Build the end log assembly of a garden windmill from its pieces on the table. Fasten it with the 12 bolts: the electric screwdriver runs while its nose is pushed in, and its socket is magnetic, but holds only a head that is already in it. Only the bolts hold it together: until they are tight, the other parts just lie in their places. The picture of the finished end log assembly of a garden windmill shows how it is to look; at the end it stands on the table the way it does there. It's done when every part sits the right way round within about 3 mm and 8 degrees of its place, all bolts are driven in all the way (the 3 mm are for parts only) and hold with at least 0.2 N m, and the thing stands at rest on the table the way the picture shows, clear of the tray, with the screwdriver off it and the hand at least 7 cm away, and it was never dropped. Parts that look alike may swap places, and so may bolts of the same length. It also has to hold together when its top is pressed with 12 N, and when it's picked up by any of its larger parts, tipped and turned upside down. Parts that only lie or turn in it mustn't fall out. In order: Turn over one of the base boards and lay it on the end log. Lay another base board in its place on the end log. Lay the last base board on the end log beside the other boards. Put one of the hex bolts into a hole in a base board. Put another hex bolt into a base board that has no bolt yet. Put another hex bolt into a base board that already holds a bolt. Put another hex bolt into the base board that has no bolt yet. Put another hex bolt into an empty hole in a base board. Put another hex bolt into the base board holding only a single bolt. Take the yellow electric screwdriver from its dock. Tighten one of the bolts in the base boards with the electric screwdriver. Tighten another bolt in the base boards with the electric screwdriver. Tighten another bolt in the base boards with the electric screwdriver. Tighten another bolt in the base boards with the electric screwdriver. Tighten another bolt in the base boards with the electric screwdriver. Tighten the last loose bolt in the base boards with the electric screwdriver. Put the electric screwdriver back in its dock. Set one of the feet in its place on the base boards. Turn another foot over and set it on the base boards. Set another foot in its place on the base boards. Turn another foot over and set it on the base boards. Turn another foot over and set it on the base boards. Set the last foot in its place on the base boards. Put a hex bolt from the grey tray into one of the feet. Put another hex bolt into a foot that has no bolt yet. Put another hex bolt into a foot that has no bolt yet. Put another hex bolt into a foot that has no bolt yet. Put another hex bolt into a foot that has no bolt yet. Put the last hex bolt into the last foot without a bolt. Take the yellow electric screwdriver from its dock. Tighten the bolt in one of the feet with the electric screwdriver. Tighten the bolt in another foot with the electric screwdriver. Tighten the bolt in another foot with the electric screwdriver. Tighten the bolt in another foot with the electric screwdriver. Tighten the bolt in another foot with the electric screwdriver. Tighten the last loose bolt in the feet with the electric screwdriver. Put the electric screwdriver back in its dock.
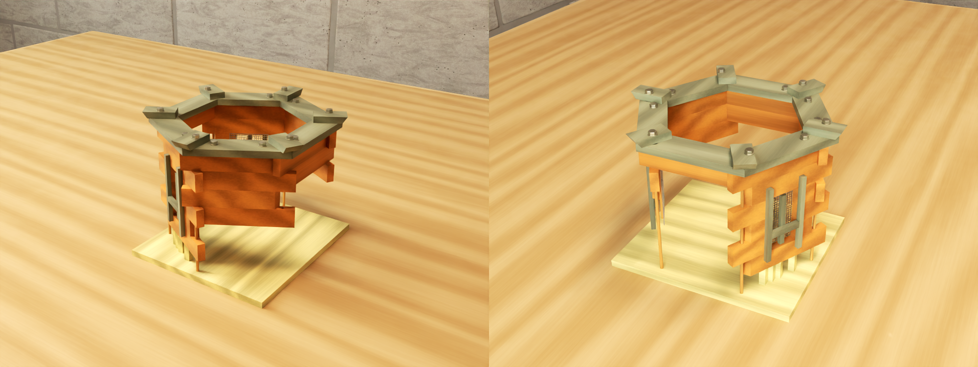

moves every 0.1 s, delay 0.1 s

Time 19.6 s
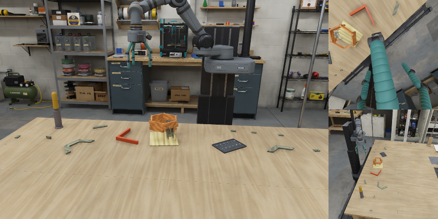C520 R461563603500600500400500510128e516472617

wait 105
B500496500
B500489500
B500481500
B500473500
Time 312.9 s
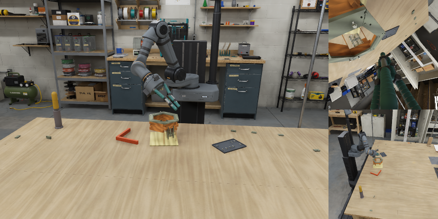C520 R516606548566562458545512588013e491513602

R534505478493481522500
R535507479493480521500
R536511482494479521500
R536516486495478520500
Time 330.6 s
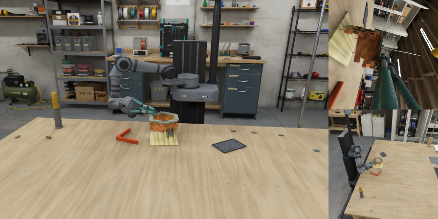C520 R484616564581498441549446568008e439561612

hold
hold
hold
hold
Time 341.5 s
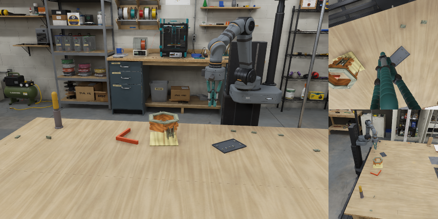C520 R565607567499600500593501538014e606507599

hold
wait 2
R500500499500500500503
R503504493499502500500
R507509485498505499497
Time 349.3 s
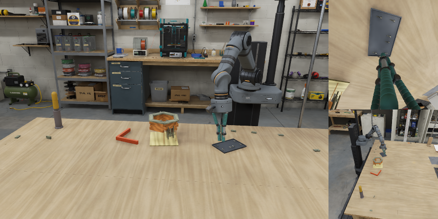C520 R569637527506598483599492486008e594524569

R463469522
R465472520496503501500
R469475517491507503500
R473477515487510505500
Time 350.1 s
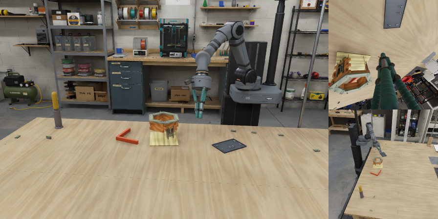C520 R543614543491589456594493467008e591513594

R475482517481512503500
R474485517480511502500
R471487519480510502500
R470489519480510502500
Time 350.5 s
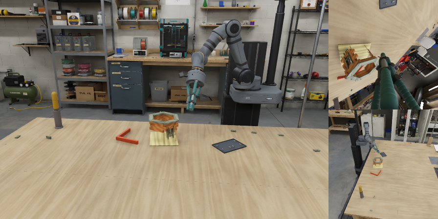C520 R532606551478573435588485454008e590510605

R470491519480509501500
R470492520479508501500
R468492521479508501500
R469492520479508500500
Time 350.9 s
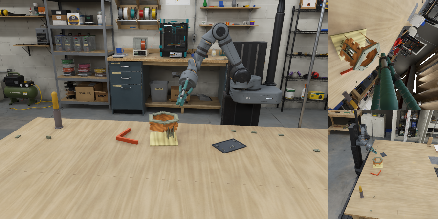C520 R519602560467550420581472449008e577515615

R472493519480507500500
R475494517482505500500
R480495514484504500500
R485496510487503500500
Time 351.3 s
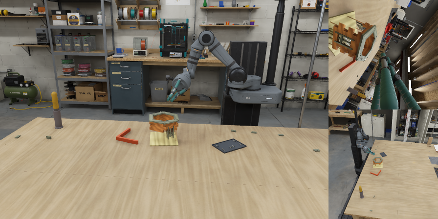C520 R507599568459526413577458451008e562525626

R490497507491502500500
R495498503
R498500501498500500500
R500500500
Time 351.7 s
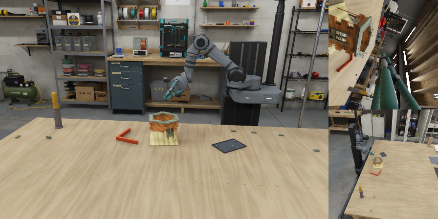C520 R503598571457516411576453455008e555531631

hold
hold
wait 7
R500501500
R500505500498500501500
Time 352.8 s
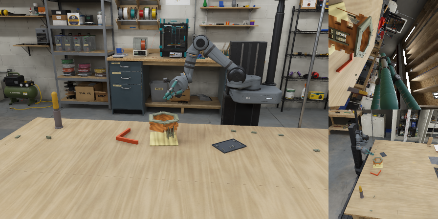C520 R503598571457516411576452455008e555531631

R500510499496500502500
R499513499495500502500
R500513500495500502500
R500513500495500502500
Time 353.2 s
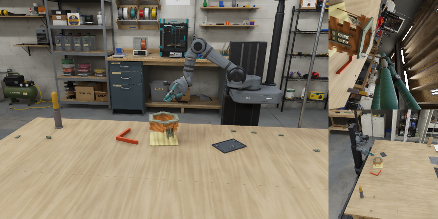C520 R503602570457510410577452457008e551537632

R501513500495500503500
R501513500495500503500
R501513500496500502500
R500512500497500501500
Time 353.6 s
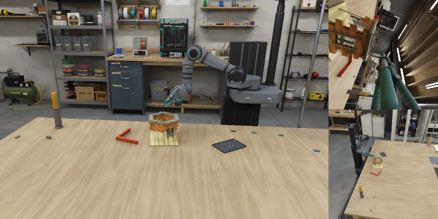C520 R503607570457502410579452461008e545548634

R500512500
R500511500
R500509500
R500506500
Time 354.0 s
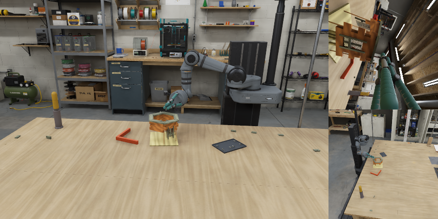C520 R503613570457499410579452463008e543555635

R500504500
R500502500
hold
hold
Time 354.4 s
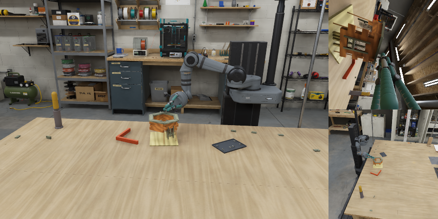C520 R503615570457499410579452463008e542557635

hold
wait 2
R500501500499501500500
R500502499
R500502499500500500500
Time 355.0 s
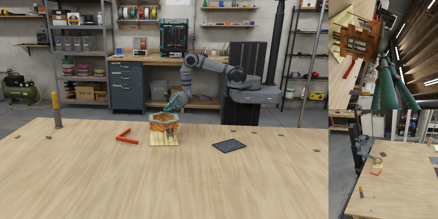C520 R503615570456498410579452462008e542557635

hold
hold
R501501500
R500502500
hold
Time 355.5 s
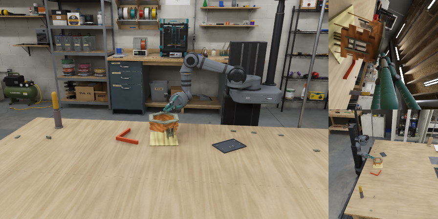C520 R503615570456499410579452462008e542558635

R500501500
R500501500
R500501500
R500501500
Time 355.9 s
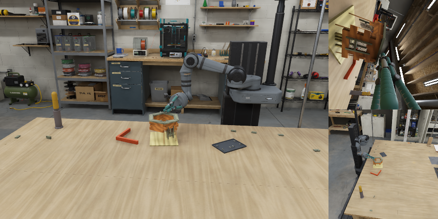C520 R503616570456499410579452462008e542558635

R500502500
hold
R500501500
hold
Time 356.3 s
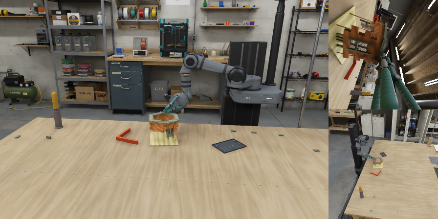C520 R503617570456498410579452462008e541559635

hold
hold
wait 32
R500500500500500500505
hold
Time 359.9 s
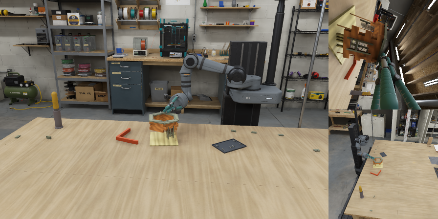C520 R503617570456499410579452462009e541559635

hold
hold
hold
R500499500
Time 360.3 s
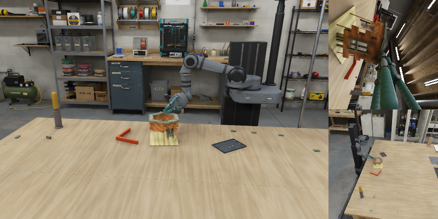C520 R503617570456498410579452462013e542559635

R500498500
R501497501
R501496502
R501493503501500500500
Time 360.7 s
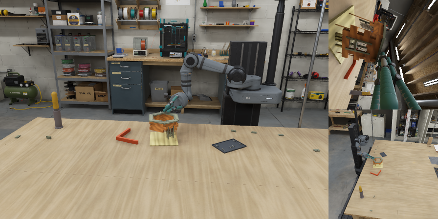C520 R504616570456499410579452462014e542558635

R501490503503500499500
R502486503507500497500
R502484502511499495500
R502482501514499493500
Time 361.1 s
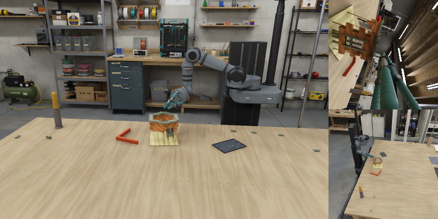C520 R504611572456507410577452459014e545550635

R501482501515500492500
R501485502514500493500
R501491504512500495500
R502494505512500495500
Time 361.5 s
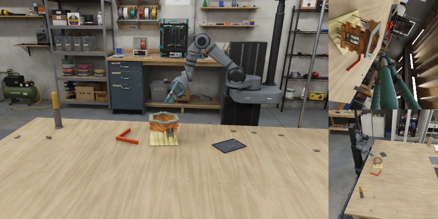C520 R505604573458530414572454449014e556529631

R503493506514500493500
R504492508517500492500
R504491510518500491500
R505490510519500491500
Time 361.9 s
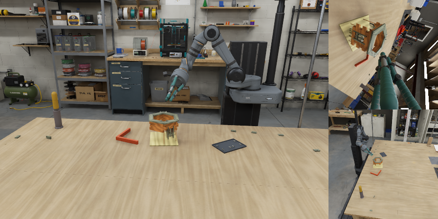C520 R506601576463553423568459439014e568517626

R505490511519500491500
R505490510519500491500
R504490510519500491500
R504490510519500491500
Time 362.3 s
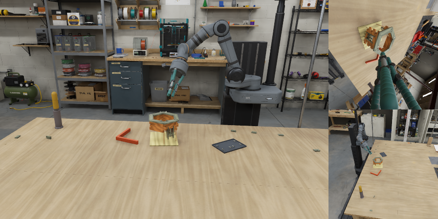C520 R508596581471576442563469429014e580511622

R505490510519500491500
R506491510519500490500
R506491510519500490500
R506491510519500490500
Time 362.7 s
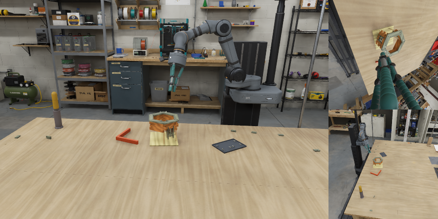C520 R510591585482592466560482422014e581510617

R506491509518500491500
R506493509516500492500
R506494508514500492500
R505496505510500493500
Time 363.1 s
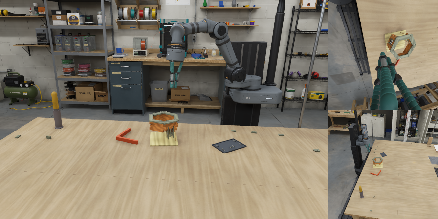C520 R512586589493599490559496419014e575513612

R504498503507500495500
R503500502505500497500
hold
hold
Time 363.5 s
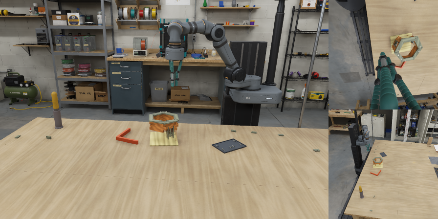C520 R513585591499600500558501419014e570516609

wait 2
R500500500
B500496500
B500490500
B500482500
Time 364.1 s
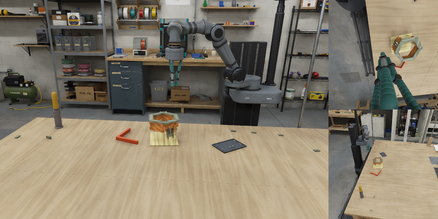C520 R512585591499600500558501419014e569517609

B500476500
B500470500
B500465500
B500459500
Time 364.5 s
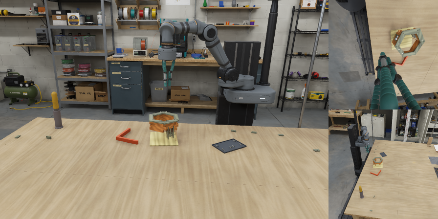C520 R501585592499600500558501419014e559517609

B500454500
B499449500
B499444499
B500440499
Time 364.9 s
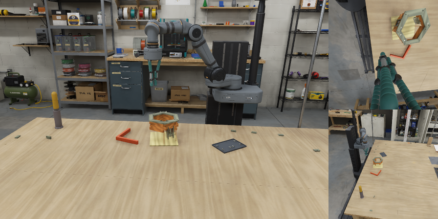C520 R480585594499600500558501419014e540517611

B500437500
B500434500
B499431500
B499430500
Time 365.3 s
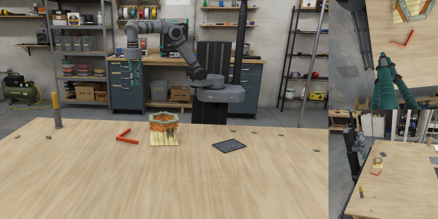C520 R452585597499600500558501419014e512517614

B500428500
B500427500
B500427500
B499428499
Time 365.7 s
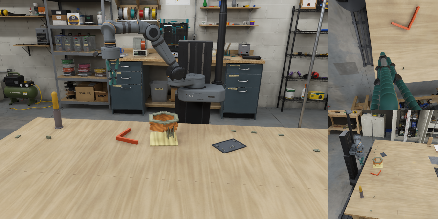C520 R420585599499600500558501419014e481517617

B499429499
B500430500
B500432500
B500435500
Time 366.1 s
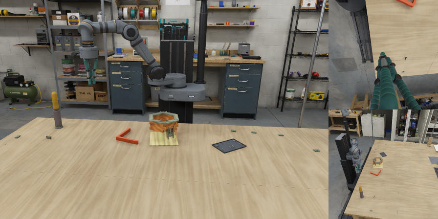C520 R389585603499600500558500419014e449517620

B500439500
B499443500
B499446500
B500451500
